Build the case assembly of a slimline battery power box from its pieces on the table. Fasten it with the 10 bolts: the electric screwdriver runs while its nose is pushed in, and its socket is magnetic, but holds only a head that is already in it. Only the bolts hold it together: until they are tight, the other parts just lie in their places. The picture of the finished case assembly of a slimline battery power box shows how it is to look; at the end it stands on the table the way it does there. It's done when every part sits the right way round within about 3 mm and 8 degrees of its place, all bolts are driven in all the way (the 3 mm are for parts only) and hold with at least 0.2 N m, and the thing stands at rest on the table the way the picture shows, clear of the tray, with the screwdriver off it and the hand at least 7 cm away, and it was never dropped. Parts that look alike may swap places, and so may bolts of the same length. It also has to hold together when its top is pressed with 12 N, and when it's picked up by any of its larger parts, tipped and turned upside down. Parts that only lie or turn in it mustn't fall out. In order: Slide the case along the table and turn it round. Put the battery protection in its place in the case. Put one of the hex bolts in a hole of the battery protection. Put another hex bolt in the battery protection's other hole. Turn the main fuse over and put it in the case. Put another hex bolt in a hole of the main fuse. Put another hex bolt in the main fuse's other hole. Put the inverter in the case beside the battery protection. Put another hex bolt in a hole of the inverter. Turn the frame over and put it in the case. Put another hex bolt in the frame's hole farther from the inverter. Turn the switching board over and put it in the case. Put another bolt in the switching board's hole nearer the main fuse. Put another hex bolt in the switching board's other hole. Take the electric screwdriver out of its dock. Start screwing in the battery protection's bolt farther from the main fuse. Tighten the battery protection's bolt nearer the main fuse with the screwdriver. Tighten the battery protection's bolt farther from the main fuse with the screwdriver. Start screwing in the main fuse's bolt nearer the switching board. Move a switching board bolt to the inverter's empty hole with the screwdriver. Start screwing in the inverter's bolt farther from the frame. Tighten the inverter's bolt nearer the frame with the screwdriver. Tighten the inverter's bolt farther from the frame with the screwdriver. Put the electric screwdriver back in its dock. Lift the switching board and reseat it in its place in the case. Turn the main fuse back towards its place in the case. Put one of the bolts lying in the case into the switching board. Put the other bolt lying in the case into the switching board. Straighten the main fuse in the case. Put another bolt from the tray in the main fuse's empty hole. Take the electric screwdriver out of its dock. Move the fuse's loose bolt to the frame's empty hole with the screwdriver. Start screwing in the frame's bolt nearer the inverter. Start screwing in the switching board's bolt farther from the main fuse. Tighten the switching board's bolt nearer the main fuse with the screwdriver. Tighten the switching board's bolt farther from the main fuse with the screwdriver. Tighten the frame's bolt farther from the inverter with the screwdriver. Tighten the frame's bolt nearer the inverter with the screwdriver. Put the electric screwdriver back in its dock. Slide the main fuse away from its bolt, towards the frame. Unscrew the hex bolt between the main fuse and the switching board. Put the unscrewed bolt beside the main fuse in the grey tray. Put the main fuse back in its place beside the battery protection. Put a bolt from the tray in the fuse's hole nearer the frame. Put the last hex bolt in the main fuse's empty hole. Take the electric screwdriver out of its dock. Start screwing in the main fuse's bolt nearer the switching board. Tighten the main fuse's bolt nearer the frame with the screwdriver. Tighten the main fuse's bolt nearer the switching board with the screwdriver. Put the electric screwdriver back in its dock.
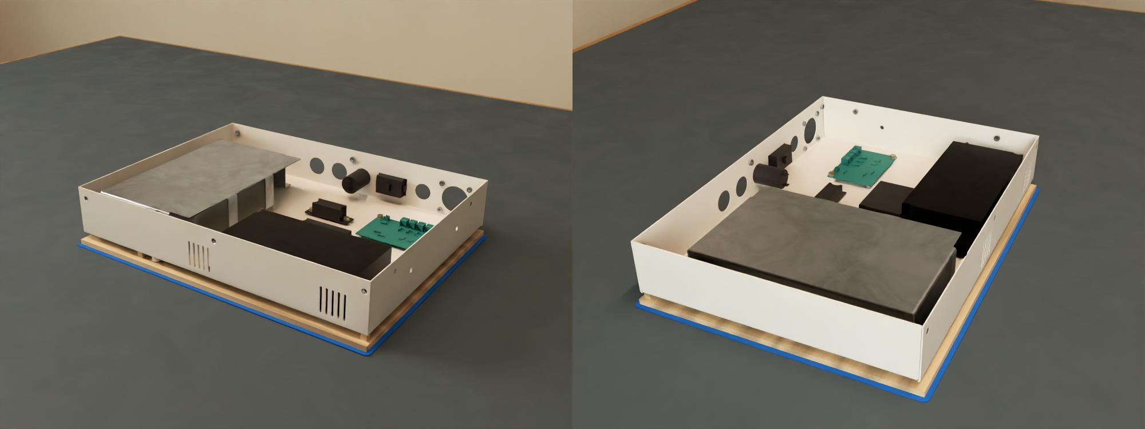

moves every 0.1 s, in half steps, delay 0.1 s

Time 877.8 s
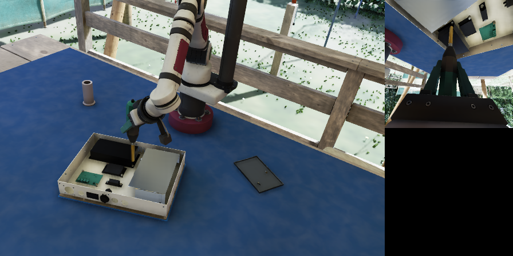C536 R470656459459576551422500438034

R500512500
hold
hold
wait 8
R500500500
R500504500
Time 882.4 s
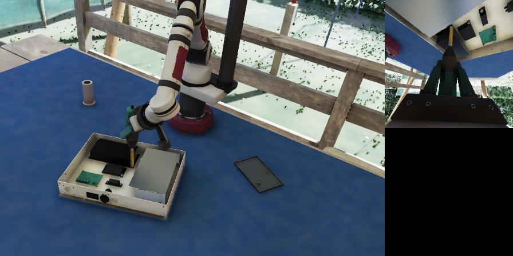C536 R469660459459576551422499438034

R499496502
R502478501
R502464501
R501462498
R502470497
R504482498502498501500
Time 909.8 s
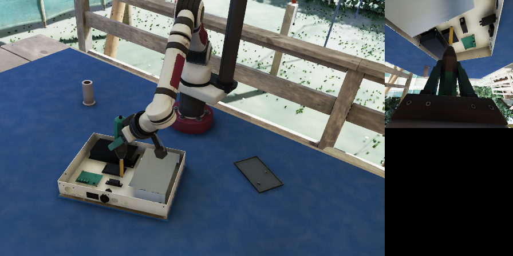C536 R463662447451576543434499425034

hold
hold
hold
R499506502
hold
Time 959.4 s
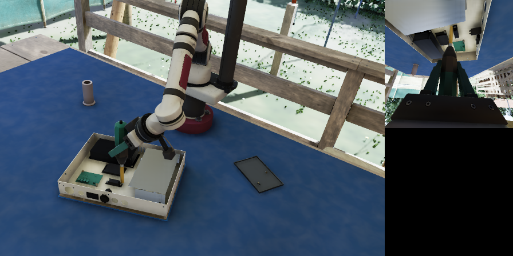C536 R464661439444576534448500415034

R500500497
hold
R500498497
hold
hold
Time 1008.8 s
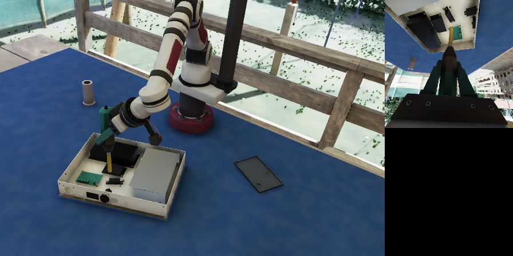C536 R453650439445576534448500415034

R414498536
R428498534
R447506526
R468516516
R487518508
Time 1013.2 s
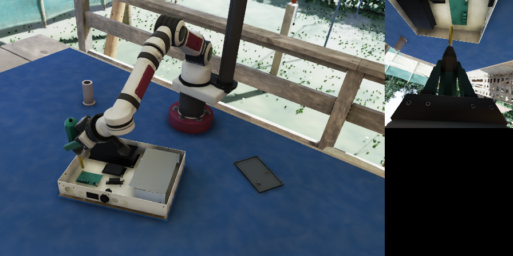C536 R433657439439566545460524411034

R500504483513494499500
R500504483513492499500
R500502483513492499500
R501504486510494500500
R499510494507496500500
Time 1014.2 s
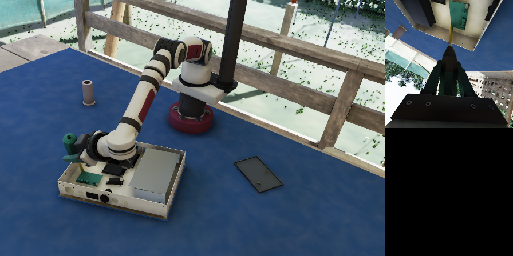C536 R433661434436558550467539414034

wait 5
R501500498
hold
R500502500
R499504502
R499508504
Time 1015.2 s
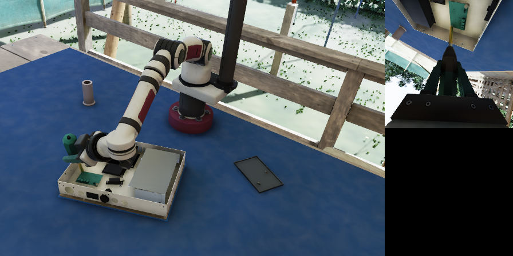C536 R433662434436558550467539414034

R499508504
hold
R499502502
R499500502499502502500
R498496506493500503500
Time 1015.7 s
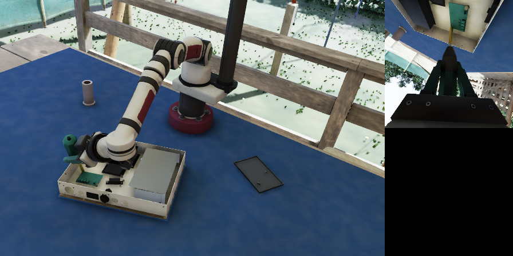C536 R433663434437559550468539414034

R499494514487500501500
R499494519483500500500
R499494519481500499500
R499494519481500499500
R499496519483502500500
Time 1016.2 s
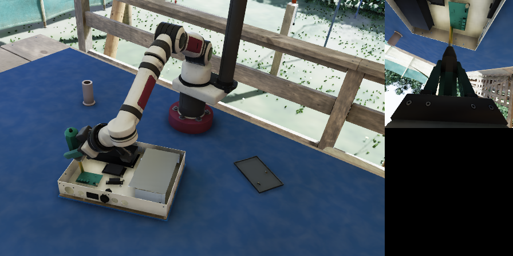C536 R433661438437565542468528409034

R499498522483502500500
R499498522481500499500
R499498522481500499500
R499498522482502497500
R499500522482502497500
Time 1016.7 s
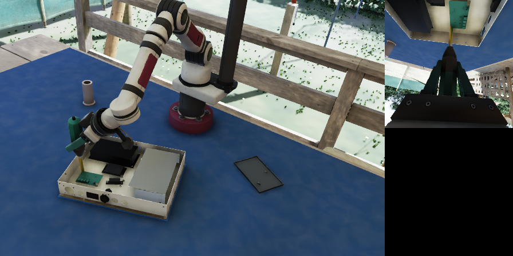C536 R433661443437572530468511406034

R499500519484500498500
R499500514490500497500
R500500507497502498500
hold
hold
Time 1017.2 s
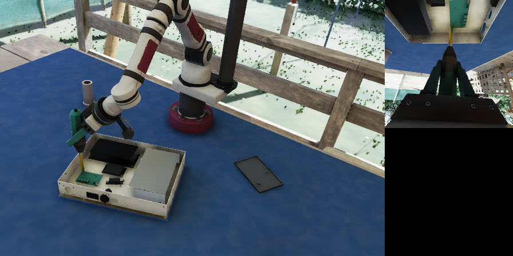C536 R433660447438576520468499405034

hold
hold
hold
hold
R502496501
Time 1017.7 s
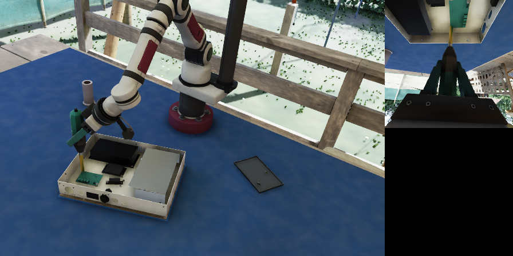C536 R433660447438576520468499405034

R500482500501504498500
R500472500501508498500
R502474501500514500500
R500482503500520503500
R500486503502520501500
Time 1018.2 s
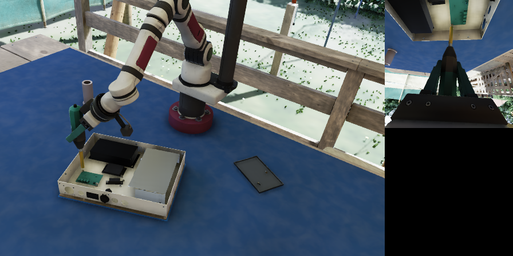C536 R433656448440576525462500407034

R502490501500518500500
R500492500500514500500
R500494500500510500500
hold
hold
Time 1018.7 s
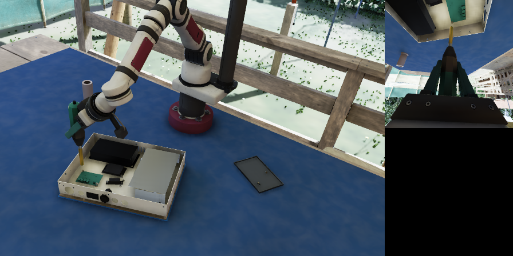C536 R433654448445576534448500414034

hold
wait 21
R500500500
R500508500499500502500
R500516500499502502500
R500520500
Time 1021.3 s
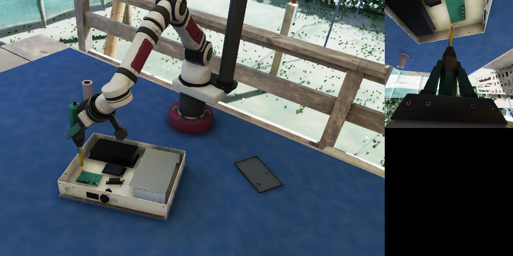C536 R433656448444576534448499415034

R500520500
hold
hold
hold
hold
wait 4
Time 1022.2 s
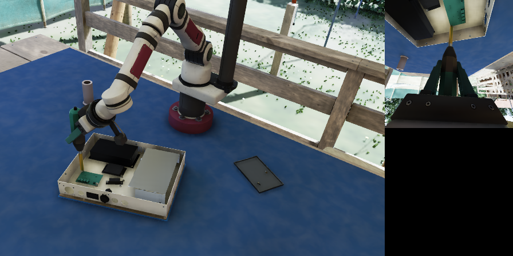C536 R433659448444576534447499415034

R503500500
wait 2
R500500500
R500502500
R500504500
hold
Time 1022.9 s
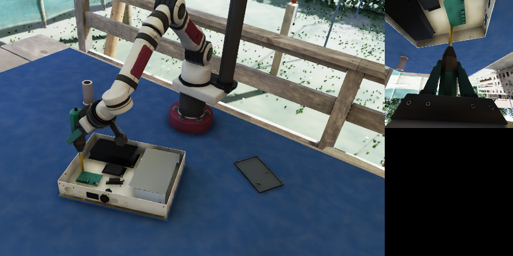C536 R433660448444576534447499415034

R500502503
R500504503
R499506502502500501500
R499506502
R499504502
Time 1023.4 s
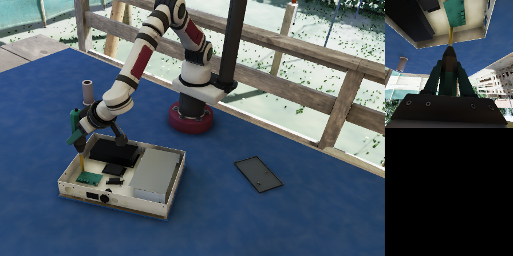C536 R433660448444576533448499415034

R500502500
R500500500
hold
hold
hold
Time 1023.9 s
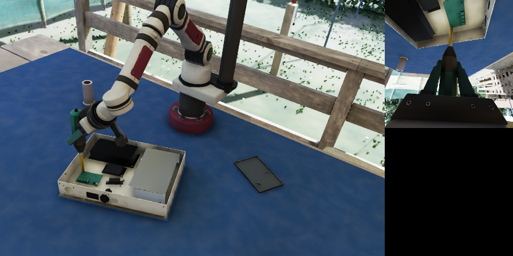C536 R433660448444576533448499415034

hold
hold
hold
hold
hold
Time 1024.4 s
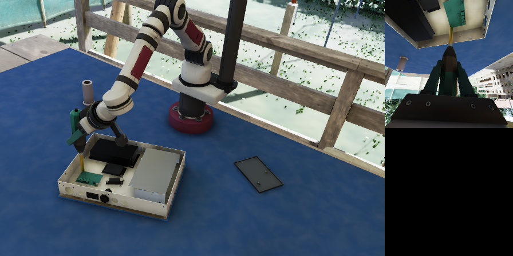C536 R433660448444576533448499415034

R500500500
R500496500
hold
R499498502
hold
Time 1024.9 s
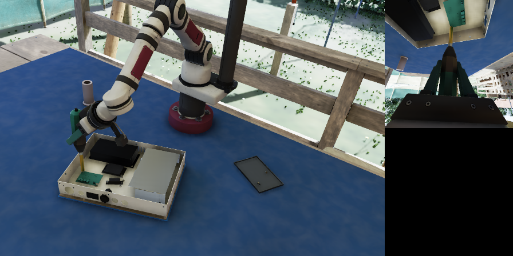C536 R433660448444576534448499415034

R499500502
R499504502
R499508502
hold
hold
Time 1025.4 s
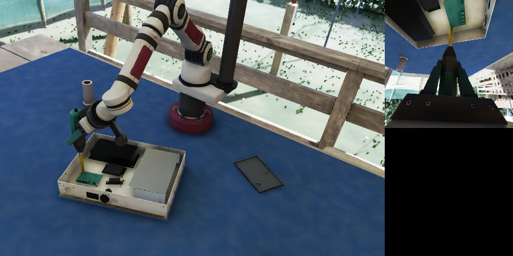C536 R433660448444576533448499415034

hold
R500502503
R500500503
hold
hold
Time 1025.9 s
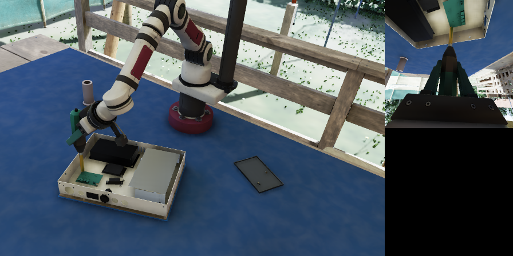C536 R433660448444576533448499415034

hold
hold
hold
hold
hold
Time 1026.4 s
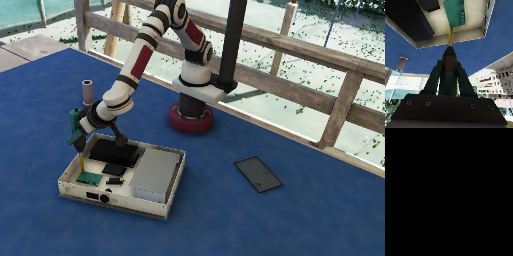C536 R433660448444576533448499415034

R500494503
R500478503
R500468500
R500470497503498500500
R500480497
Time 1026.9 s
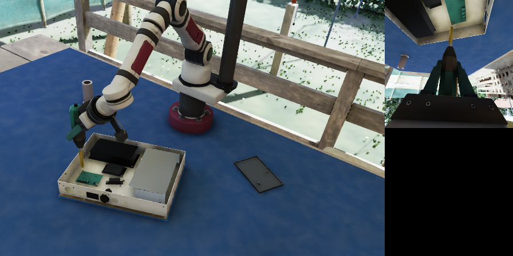C536 R433656448444576534448500415034

R500490497
hold
hold
hold
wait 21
R502498497502500501500
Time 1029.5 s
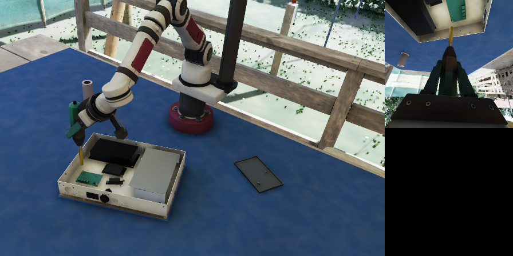C536 R433654448444576534448501414034

R507500490506500505500
R508502486513500507500
R509504484514500508500
R511504481514500508500
R511504481516500509500
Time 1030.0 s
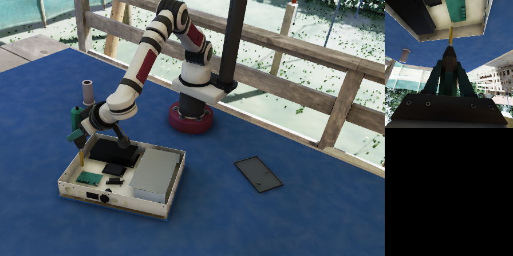C536 R435655445441569541448506415034

R510504483513498509500
R509506484513498509500
R509504481514500508500
R509502481511500508500
R509502484510500507500
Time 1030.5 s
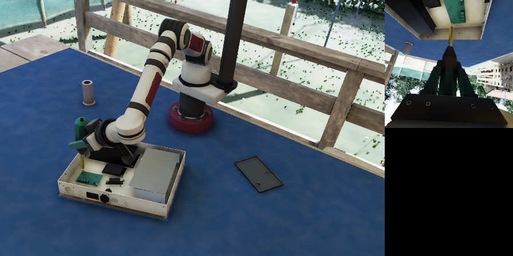C536 R437656440435558549447513416034

R508504486511500505500
R507504487513500507500
R507502487510500507500
R503506492506500505500
R500516500
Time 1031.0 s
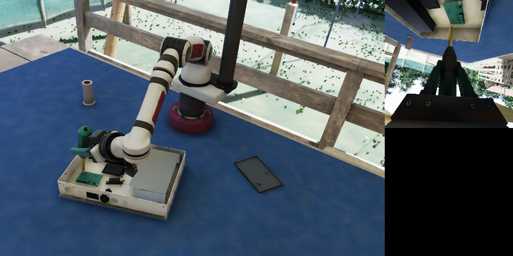C536 R439657437432549555446517418034

R498516506
hold
R500500500500500500500
hold
hold
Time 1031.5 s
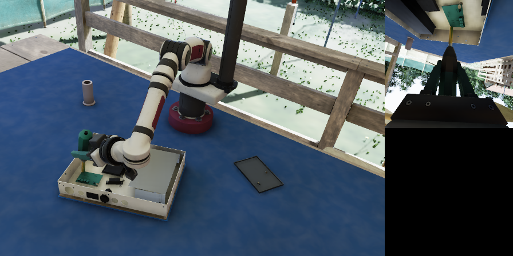C536 R439660437432548555446518418034

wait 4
R499498502
hold
hold
R500502500
R499506502
R498508503
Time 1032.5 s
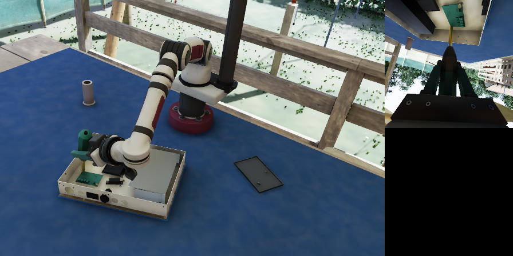C536 R439660437432548555446518418034

hold
hold
R499500502
hold
R494498508494500498500
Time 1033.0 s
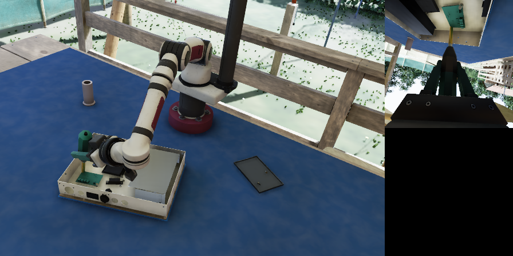C536 R439661438432549555446518418034

R489496515487500493500
R490498517486500492500
R490498517486500492500
R489500519486500492500
R489500519486500492500
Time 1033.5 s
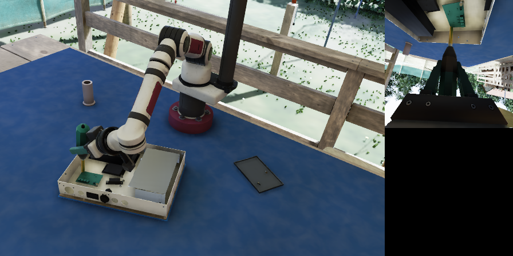C536 R437660441435558550447513416034

R490500520486500492500
R489502519486502492500
R490504517486500492500
R490500517486500492500
R490500517486500492500
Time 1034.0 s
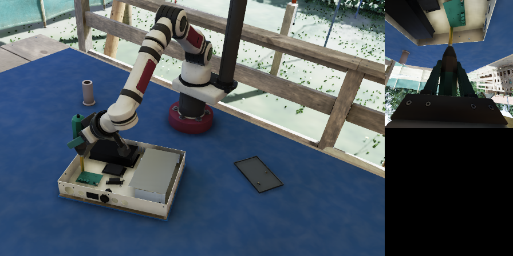C536 R434660445441570540448505415034

R492502514490502493500
R497500508495502496500
hold
R500500503502500501500
R500500500
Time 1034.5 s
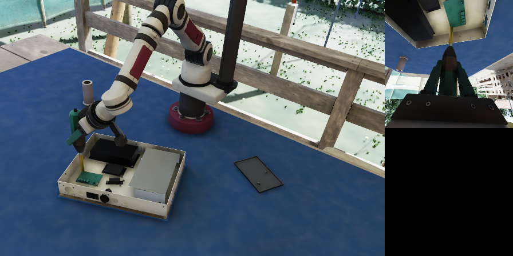C536 R433660448445576534448500415034

hold
hold
hold
hold
hold
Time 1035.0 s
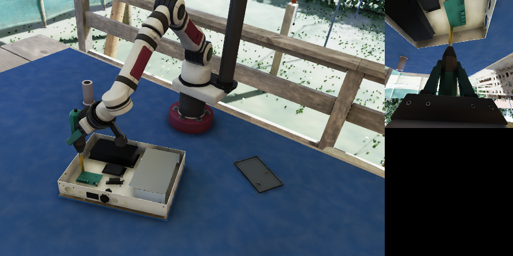C536 R433660448445576534448500415034

R500502503
hold
hold
hold
hold
hold
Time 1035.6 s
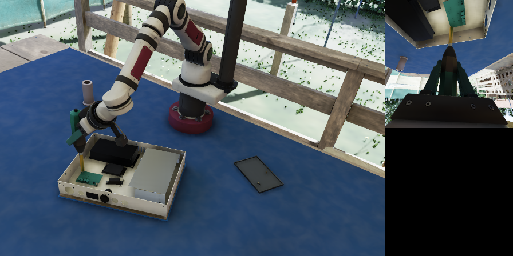C536 R433660448444576533448499415034

hold
hold
hold
R500490500
R500474500
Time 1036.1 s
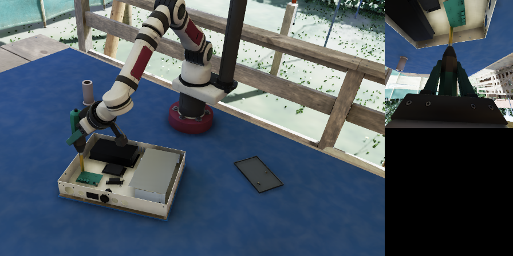C536 R433660448444576534448499415034

R500466497
R500470497500498500500
R501480498
hold
hold
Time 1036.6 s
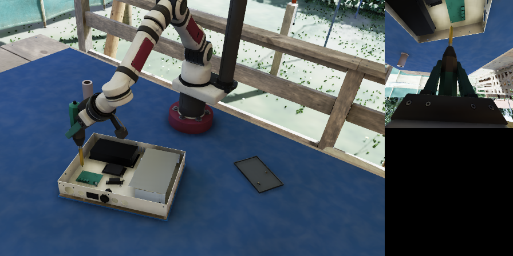C536 R433654448444576534449500414034

R500498500
hold
hold
hold
hold
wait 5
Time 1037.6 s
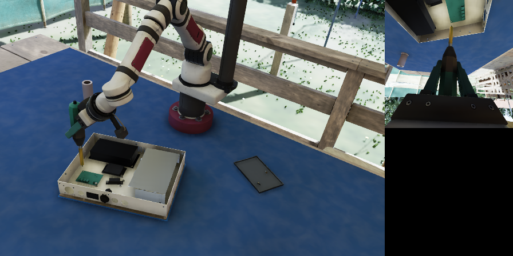C536 R433654448444576534449500414034

hold
hold
hold
hold
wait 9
R500498503496500502500
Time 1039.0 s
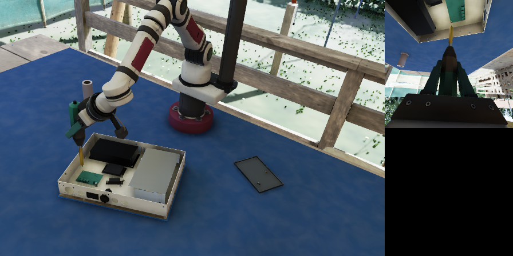C536 R433654448444576534449500414034

R501500508493500503500
R503502512490500503500
R505502514490502503500
R505504514490502503500
R505504514489500505500
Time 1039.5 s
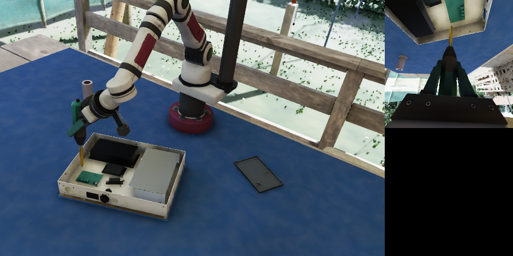C536 R433655450442577529449493414034

R505504514488500503500
R506504512489500502500
R507504515489500502500
R505504516489502505500
R505504516489502505500
